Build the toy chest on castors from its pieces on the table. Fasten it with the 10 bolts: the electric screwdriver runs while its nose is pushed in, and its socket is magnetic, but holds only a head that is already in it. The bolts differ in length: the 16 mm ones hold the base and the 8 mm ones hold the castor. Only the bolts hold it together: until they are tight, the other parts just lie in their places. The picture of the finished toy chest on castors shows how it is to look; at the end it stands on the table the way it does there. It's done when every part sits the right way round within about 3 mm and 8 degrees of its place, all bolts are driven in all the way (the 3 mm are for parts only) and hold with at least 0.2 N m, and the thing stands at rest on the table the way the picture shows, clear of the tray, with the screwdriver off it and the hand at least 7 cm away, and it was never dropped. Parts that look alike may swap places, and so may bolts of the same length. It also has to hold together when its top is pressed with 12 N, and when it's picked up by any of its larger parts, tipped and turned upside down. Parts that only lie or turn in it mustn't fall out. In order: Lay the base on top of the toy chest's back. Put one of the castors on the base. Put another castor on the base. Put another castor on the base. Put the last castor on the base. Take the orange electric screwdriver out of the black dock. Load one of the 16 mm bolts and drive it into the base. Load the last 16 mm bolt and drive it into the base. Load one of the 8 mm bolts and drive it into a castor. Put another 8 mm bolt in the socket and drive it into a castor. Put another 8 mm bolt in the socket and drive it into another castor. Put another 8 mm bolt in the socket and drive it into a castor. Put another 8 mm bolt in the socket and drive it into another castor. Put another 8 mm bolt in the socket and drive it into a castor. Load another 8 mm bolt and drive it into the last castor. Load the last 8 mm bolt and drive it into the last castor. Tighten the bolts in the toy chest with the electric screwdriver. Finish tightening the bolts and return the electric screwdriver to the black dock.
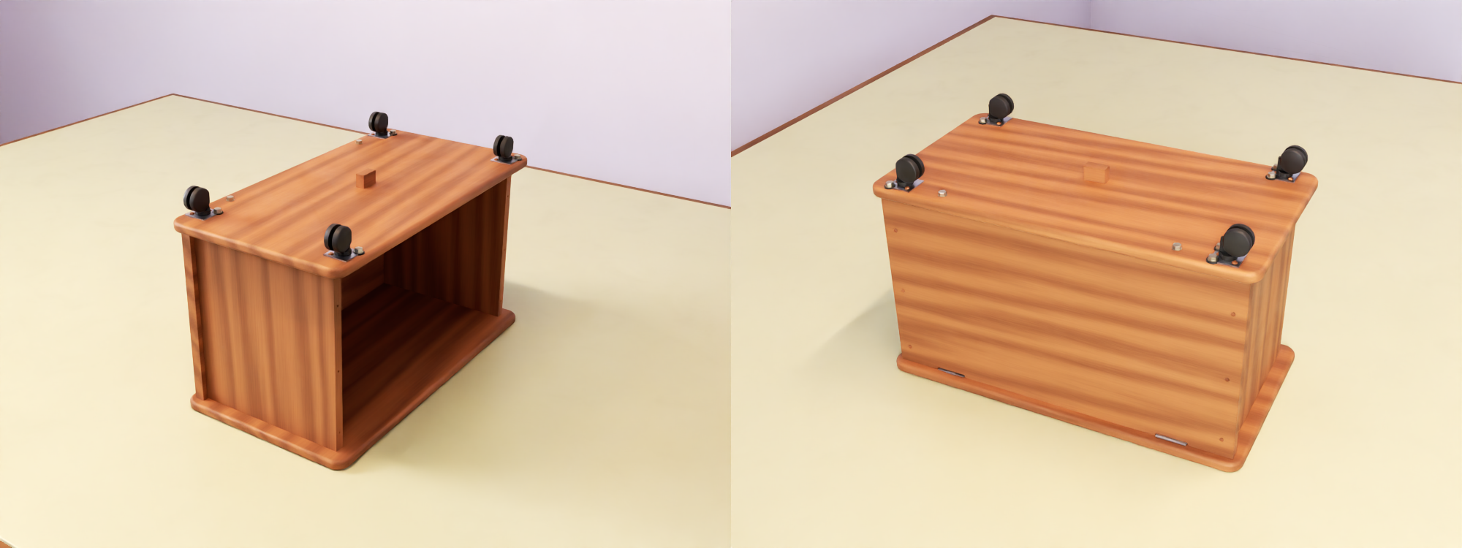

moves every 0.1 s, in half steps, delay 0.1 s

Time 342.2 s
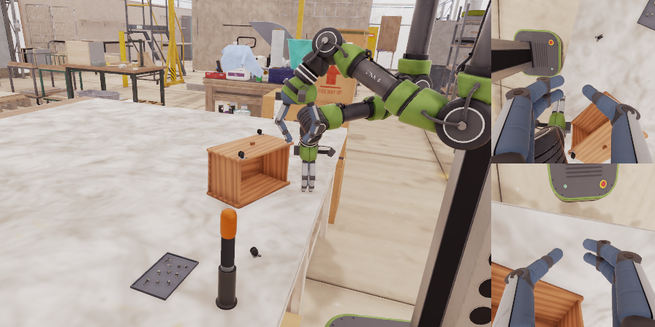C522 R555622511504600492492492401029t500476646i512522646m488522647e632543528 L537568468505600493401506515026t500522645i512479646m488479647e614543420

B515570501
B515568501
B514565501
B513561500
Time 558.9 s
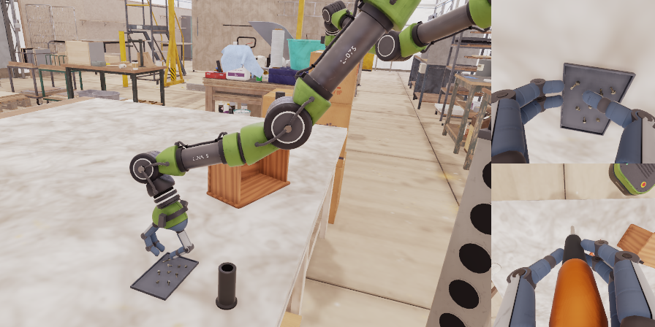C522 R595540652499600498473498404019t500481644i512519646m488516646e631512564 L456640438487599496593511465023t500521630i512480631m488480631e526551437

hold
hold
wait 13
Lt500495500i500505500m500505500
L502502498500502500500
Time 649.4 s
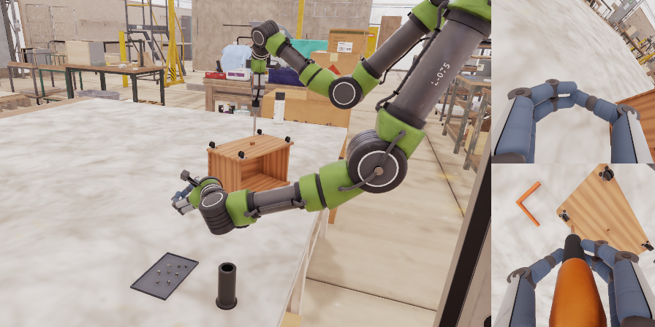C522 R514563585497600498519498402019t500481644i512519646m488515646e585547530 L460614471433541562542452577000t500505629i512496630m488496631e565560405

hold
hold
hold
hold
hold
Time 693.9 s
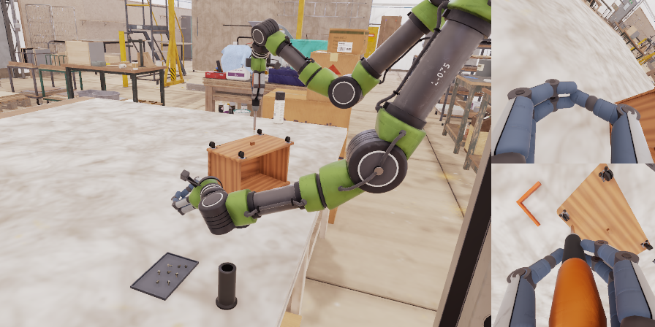C522 R514562585497600498519498402018t500481644i512519646m488515646e585546531 L460614471433541562542452577000t500505629i512496630m488496631e565560405

hold
hold
hold
hold
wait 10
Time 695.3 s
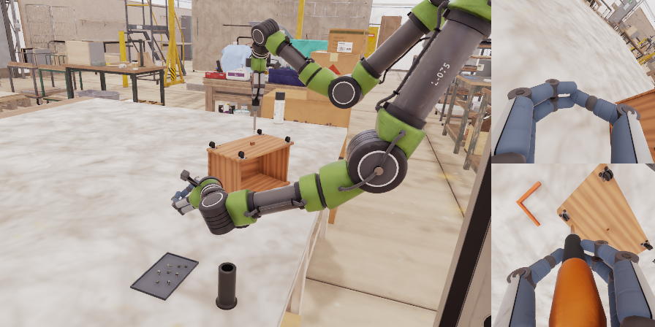C522 R514562585497600498519498402018t500481644i512519646m488515646e585546531 L460614471433541562542452577000t500505629i512496630m488496631e565560405

hold
hold
Rt500519492
hold
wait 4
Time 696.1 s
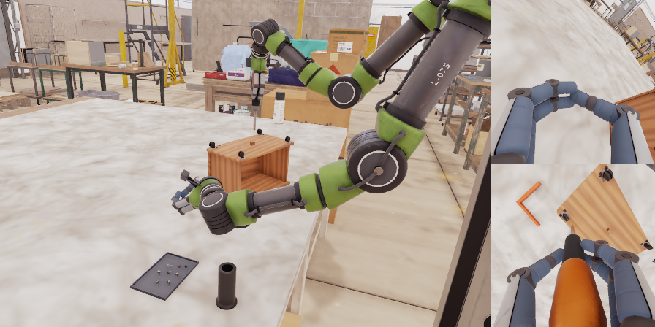C522 R514562585497600498519498402018t500481644i512519646m488515646e585546531 L460614471433541562542452577000t500505629i512496630m488496631e565560405

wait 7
R502498498
R503502496
R503504496
R503504496
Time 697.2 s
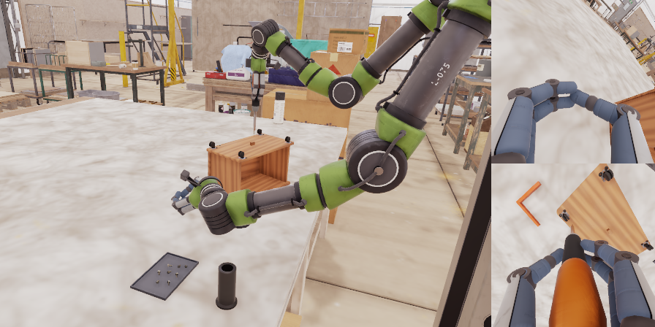C522 R514562585497600498519498402018t500481644i512519646m488515646e585546531 L460614471433541562542452577000t500505629i512496630m488496631e565560405

R502504498
R502504498
R502504498
R502504498
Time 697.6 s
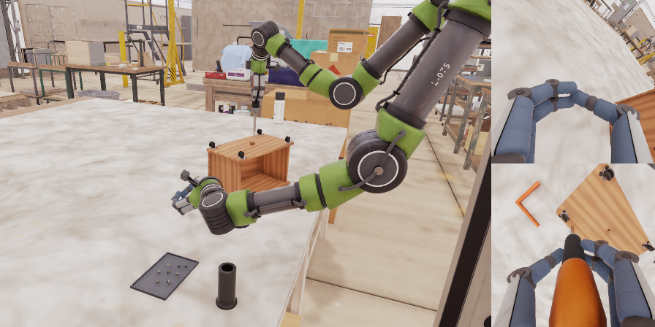C522 R514564585497600498519498402018t500481644i512519646m488515646e586547530 L460614471433541562542452577000t500505629i512496630m488496631e565560405

R502504498
hold
hold
hold
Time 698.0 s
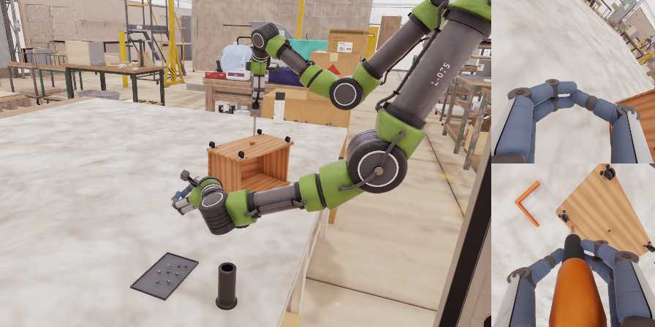C522 R514565585497600498519498402018t500481644i512519646m488515646e586547530 L460614471433541562542452577000t500505629i512496630m488496631e565560405

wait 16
Rm500486494
hold
hold
hold
R502498498
R502506498
R502516498
R502522498
R502524498
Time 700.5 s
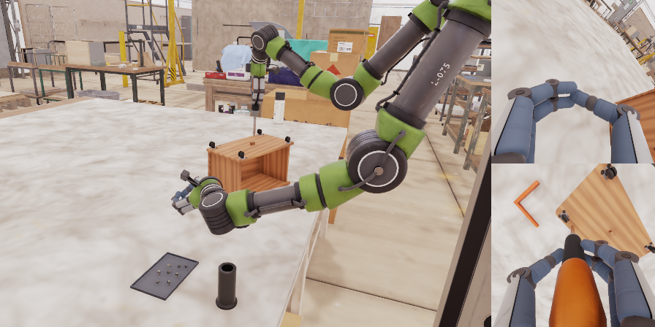C522 R513567585496600498519498402018t500481644i512519646m488515646e586548530 L460614471433541562542452577000t500505629i512496630m488496631e565560405

R502528498
R502526498
R502528498
R502528498i500486495m500485494
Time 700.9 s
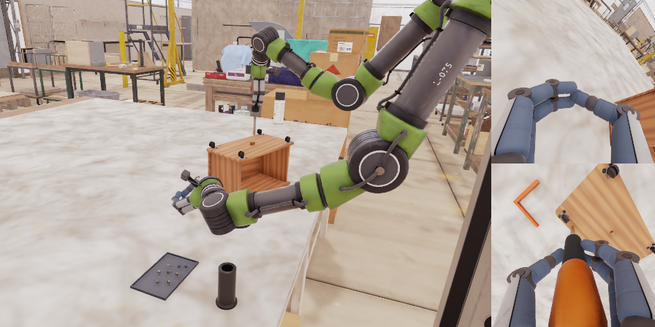C522 R514568585496600499519499402018t500482644i512519645m488515646e587548530 L461614470433541562542452577000t500505629i512496630m488496631e565560406

hold
hold
hold
hold
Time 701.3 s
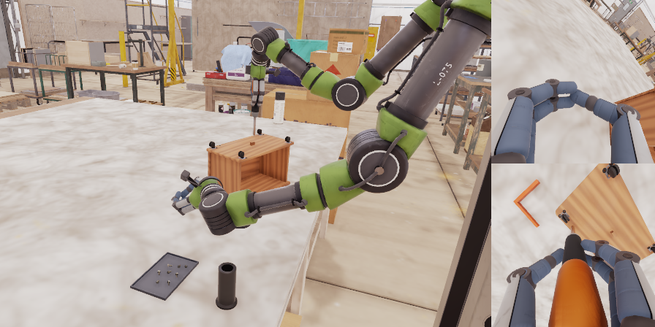C522 R513568585496600499519499402018t500482644i512519645m488515646e587548530 L461614470433541562542451577000t500505629i512496630m488496631e564559406

hold
R504524499
hold
R504526499
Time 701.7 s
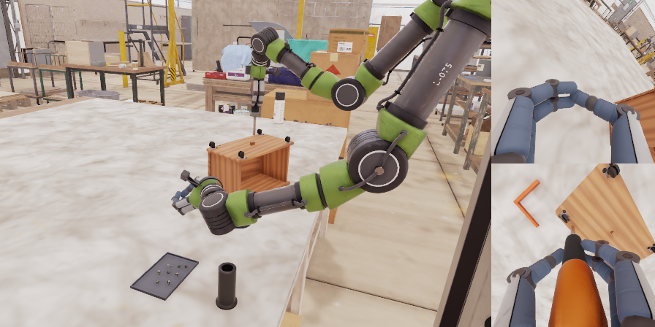C522 R513568585496600499519499402018t500482644i512519645m488515646e587548530 L460614470433541562542452577000t500505629i512496630m488496631e564560406

hold
hold
hold
hold
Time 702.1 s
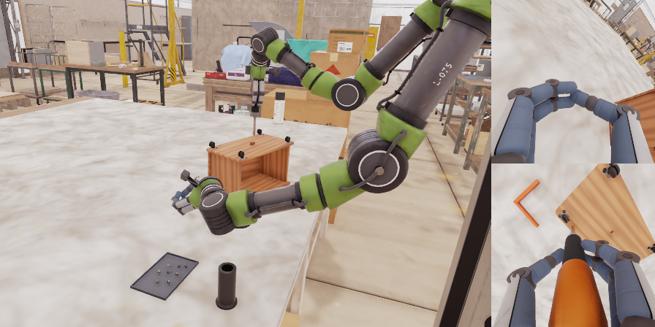C522 R513568585496600499519499402018t500482644i512519645m488515646e587548530 L460614470433541562542452577000t500505629i512496630m488496631e564560406

hold
hold
hold
R504526499
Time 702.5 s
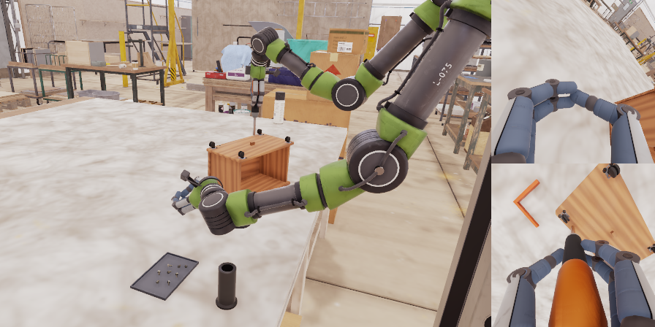C522 R513568585496600499519499402018t500482644i512519645m488515646e587548530 L460614471433541562542452577000t500505629i512496630m488496631e564560406

hold
hold
hold
hold
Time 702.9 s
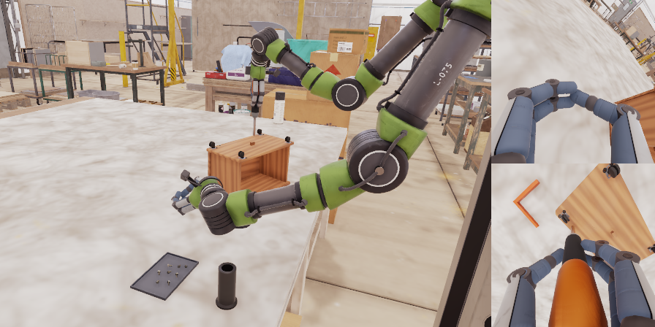C522 R513569585496600499519499402018t500482644i512519645m488515646e587548530 L460614470433541562542452577000t500505629i512496630m488496631e564560406

R504526499
hold
hold
hold
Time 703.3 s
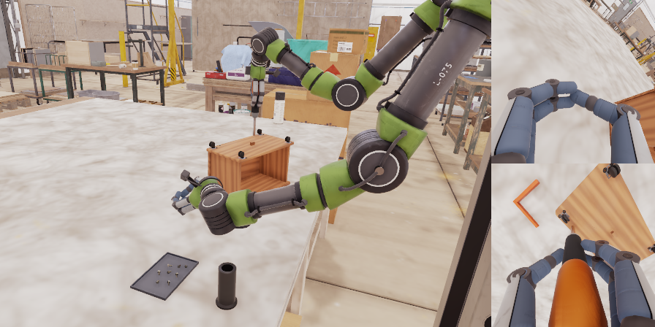C522 R513569585496600499519499402018t500482644i512519645m488515646e587548530 L460614470433541562542452577000t500505629i512496630m488496631e564560406

R504526499
hold
hold
hold
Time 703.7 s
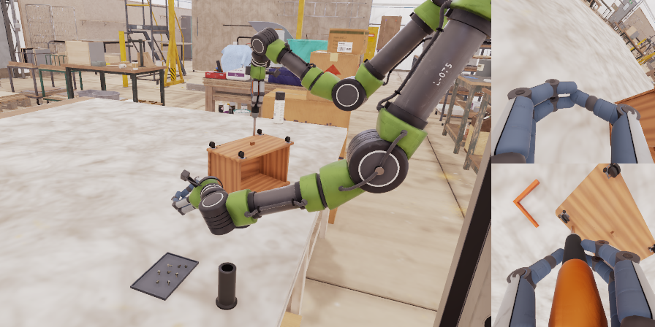C522 R513569585496600499519499402018t500482644i512519645m488515646e587548530 L460614470433541562542452577000t500505629i512496630m488496631e564560406

R504526499
hold
hold
R504526499
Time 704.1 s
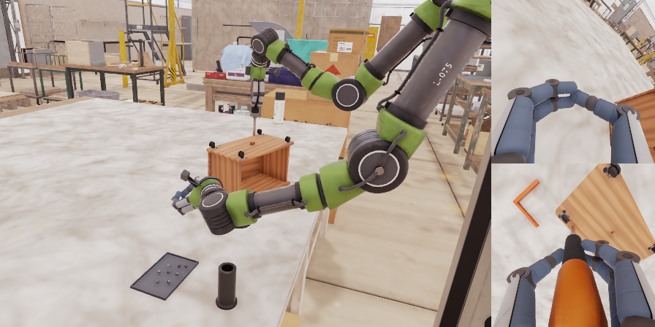C522 R513569585496600499519499402018t500482644i512519645m488515646e587548529 L460614470433541562542452577000t500505629i512496630m488496631e564560406

hold
hold
R504526499
hold
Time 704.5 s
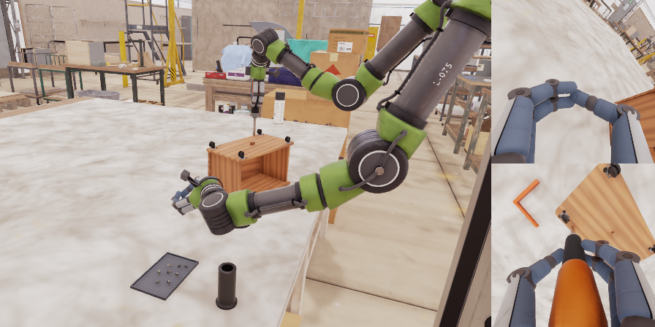C522 R513569585496600499519499402018t500482644i512519645m488515646e587548529 L460614470433541562542452577000t500505629i512496630m488496631e564560406

hold
R504526499
hold
hold
